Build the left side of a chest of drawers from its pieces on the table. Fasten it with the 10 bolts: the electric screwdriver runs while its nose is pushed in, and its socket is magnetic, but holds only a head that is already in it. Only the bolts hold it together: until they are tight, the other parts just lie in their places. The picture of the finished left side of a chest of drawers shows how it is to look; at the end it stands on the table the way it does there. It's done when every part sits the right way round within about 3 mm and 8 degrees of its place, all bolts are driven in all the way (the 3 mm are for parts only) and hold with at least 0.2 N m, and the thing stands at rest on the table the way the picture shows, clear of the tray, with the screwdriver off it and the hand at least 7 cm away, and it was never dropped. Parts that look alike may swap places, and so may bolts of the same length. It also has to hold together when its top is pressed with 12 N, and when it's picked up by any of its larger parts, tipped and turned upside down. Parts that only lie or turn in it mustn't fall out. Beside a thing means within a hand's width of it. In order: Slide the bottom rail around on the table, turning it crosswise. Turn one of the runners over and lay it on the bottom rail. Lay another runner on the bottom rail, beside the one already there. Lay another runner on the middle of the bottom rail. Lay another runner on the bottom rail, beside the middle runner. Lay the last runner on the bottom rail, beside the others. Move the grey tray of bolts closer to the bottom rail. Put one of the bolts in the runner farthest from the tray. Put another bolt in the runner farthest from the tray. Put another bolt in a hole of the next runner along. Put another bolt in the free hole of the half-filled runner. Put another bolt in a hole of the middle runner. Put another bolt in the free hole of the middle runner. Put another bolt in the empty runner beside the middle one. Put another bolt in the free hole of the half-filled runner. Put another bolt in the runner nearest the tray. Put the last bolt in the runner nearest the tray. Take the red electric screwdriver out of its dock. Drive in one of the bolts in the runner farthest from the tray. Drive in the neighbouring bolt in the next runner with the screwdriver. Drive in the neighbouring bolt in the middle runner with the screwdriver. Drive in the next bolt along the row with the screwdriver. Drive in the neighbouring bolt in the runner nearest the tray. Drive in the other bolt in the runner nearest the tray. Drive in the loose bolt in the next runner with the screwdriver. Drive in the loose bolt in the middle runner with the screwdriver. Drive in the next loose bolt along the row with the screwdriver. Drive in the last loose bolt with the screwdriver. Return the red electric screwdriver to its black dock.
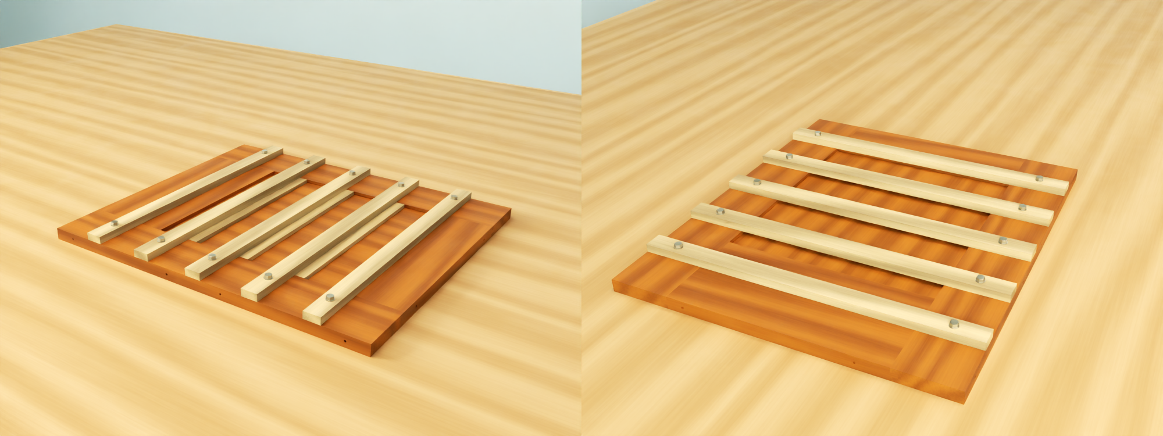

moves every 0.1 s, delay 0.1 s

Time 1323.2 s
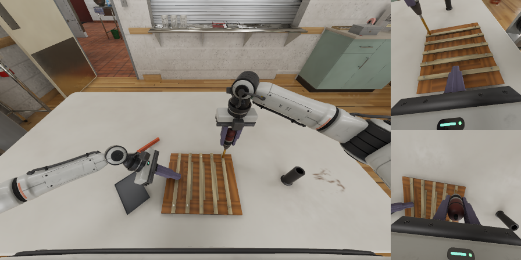C547 R532614334499600502600501499037e592559294 L478645310572570499498500400000e377578261 E500548

R478493501
R473497501
R473501501
R481504501
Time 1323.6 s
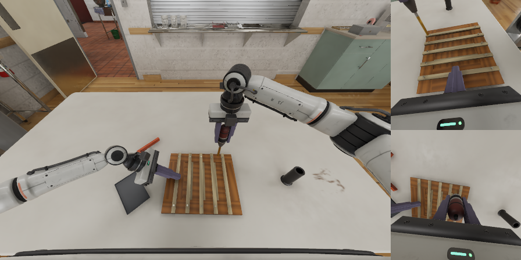C547 R524612335499600501600501499037e586558297 L478645310572570499498501400000e378578261 E500548

R490506501500499500500
R496506500
R499505500
R500504500
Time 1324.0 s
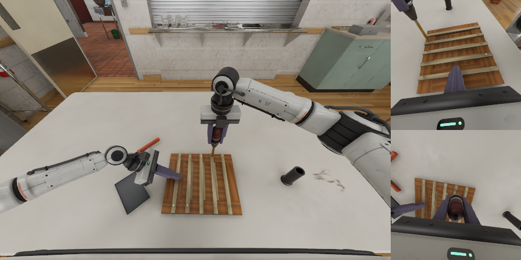C547 R518614335499600501600501500037e582559299 L478645310572570499498501400000e377578261 E500548

R500504500
R500504500
R500504500
R500506500
